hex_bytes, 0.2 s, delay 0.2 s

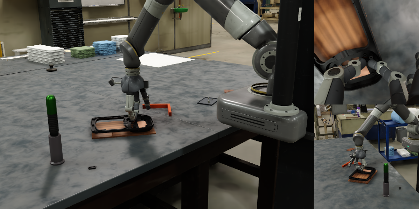R -105 501 1458, -1 100 -2, 25 2 97, 3, tips 0 -13 176, 30 115 165, 0 13 177, -30 115 165. Base. Camera 542, 0 30 95, 100 1 0

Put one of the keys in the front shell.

80280C816800800800FF7800800800800800800800800800800800800800800800
